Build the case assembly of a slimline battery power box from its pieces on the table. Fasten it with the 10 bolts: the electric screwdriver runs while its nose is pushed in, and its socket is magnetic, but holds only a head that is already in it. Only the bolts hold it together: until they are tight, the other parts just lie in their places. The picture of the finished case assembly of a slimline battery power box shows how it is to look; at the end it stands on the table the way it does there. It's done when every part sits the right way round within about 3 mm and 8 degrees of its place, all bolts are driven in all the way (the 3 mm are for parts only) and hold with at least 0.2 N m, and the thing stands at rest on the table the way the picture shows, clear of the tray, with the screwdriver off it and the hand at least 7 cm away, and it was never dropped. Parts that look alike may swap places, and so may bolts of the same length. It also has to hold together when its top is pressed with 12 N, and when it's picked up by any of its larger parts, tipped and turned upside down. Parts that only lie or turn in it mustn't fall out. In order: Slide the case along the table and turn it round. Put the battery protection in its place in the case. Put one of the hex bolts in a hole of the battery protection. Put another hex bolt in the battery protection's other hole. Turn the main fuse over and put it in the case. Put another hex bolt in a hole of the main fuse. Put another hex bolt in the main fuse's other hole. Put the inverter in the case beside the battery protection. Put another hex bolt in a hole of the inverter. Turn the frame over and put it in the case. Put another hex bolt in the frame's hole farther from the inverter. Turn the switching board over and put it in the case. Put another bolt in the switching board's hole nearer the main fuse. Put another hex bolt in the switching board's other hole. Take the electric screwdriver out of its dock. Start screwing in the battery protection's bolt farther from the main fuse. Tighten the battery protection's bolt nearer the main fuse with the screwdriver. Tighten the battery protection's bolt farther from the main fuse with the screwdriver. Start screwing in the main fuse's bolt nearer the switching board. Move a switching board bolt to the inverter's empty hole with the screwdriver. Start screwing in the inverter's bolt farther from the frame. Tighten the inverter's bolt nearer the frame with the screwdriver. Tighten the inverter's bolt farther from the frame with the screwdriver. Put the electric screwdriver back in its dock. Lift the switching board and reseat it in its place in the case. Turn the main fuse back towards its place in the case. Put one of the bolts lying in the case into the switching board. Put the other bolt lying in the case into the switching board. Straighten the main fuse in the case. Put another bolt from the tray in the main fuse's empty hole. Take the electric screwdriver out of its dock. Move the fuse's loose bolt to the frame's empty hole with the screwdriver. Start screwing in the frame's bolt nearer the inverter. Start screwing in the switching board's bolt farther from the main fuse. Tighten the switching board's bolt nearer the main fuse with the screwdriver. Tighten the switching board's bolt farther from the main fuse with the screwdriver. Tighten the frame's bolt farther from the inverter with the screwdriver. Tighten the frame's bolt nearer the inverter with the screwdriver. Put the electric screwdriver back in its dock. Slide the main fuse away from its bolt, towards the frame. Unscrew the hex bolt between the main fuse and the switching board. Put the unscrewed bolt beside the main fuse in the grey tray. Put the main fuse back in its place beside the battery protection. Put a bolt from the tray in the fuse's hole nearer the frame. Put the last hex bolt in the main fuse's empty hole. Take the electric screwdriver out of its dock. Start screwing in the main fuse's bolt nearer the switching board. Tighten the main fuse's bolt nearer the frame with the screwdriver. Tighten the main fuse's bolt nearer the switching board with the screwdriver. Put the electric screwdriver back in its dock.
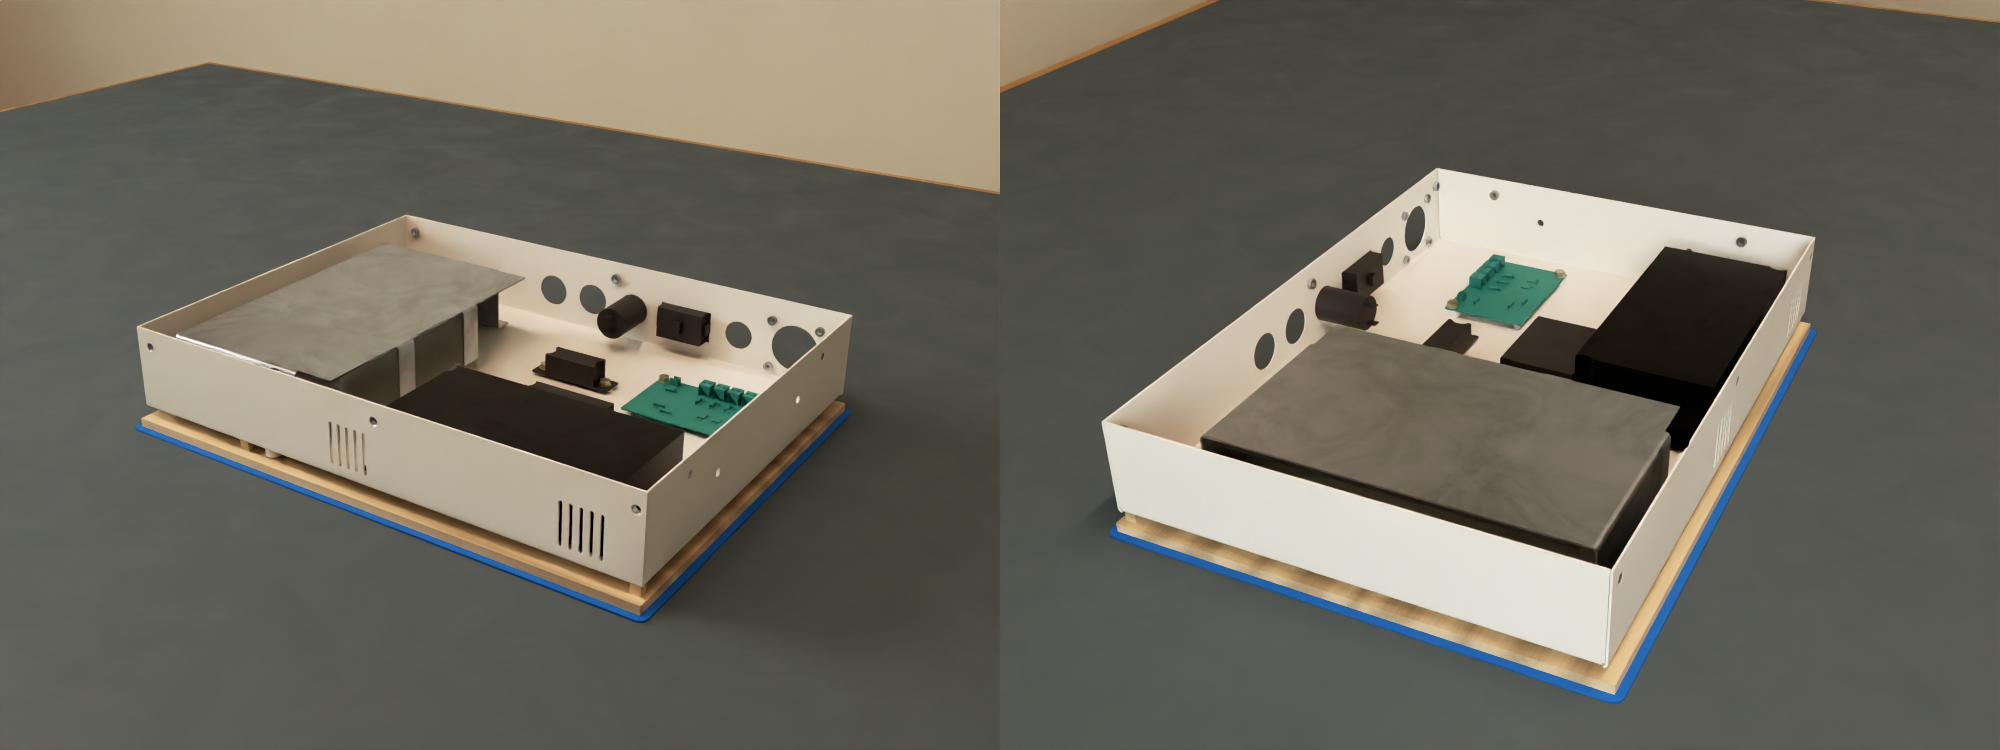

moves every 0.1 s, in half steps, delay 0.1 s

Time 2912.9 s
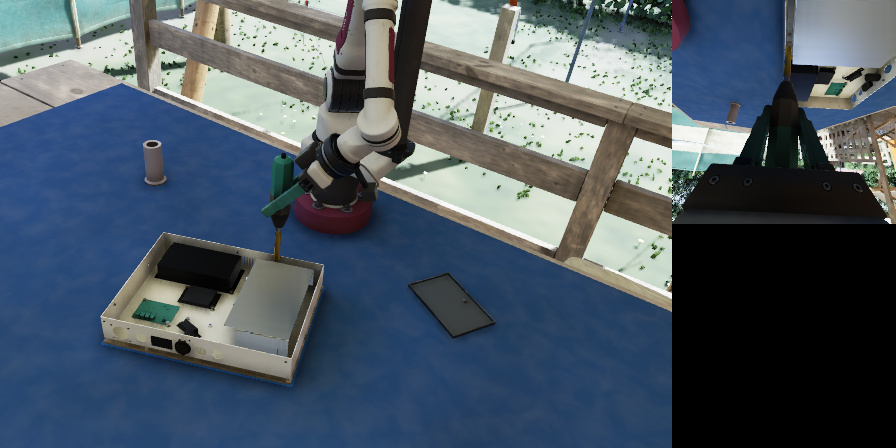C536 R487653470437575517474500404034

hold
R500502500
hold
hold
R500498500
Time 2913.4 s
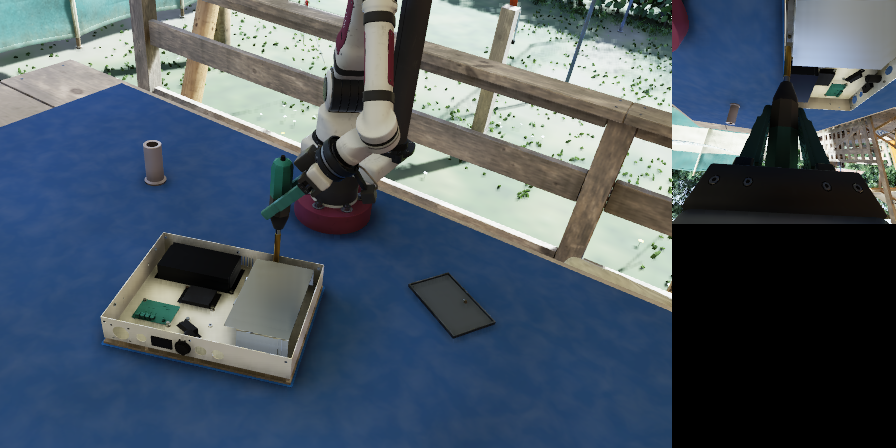C536 R487653470437575517474500404034

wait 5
R500500500
R499506502
R499510502
R502512501
R503512500
R500512500
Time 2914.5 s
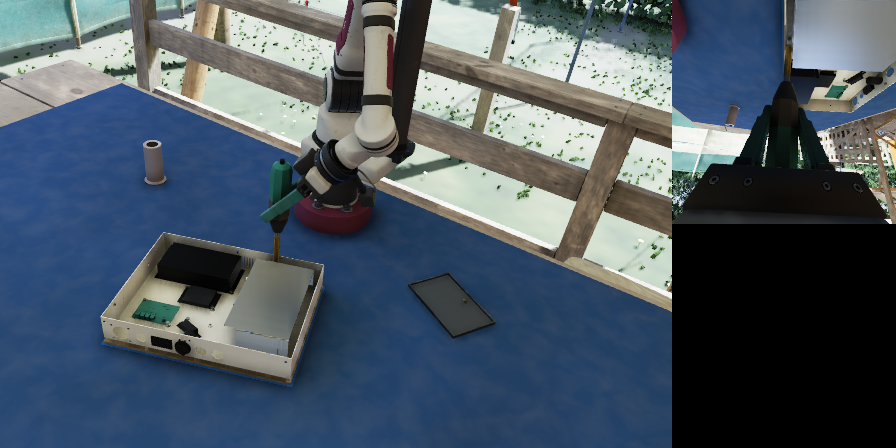C536 R487656470437575517474500403034

R500512500
R500510500
R500510500
R500512500
R500508500
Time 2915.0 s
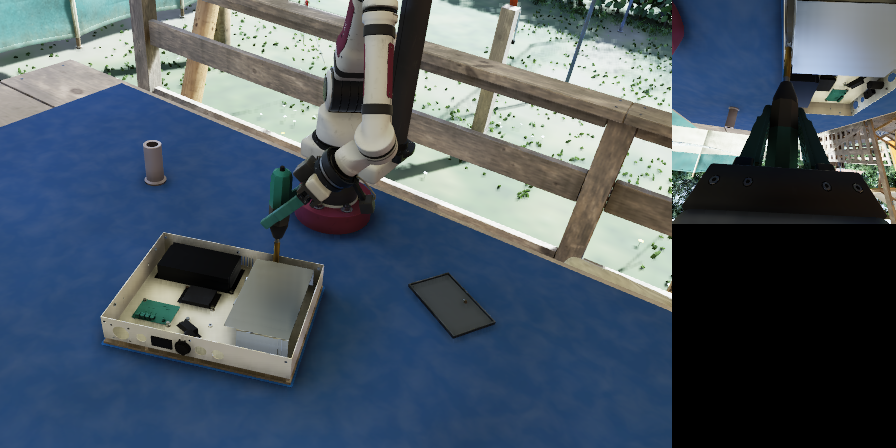C536 R487659470437575517474500404034

hold
R503498500500500500500
hold
hold
hold
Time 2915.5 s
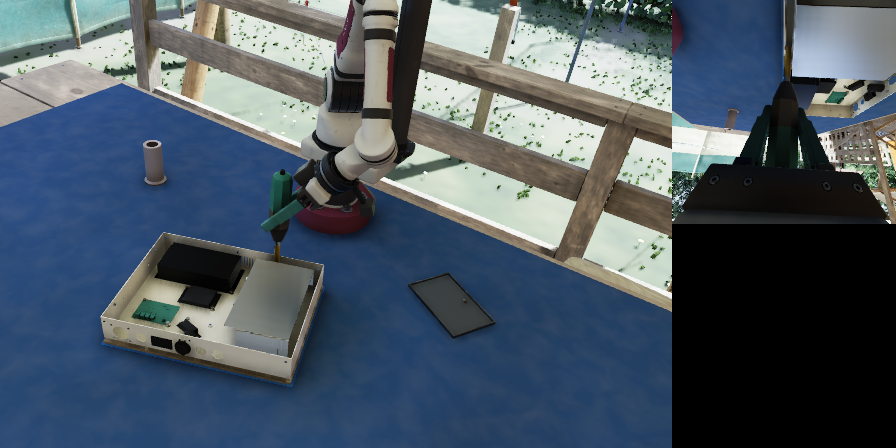C536 R487660470437575517474500403034

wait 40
R500500500
R498502499
R498504499
R500504500
R500506500
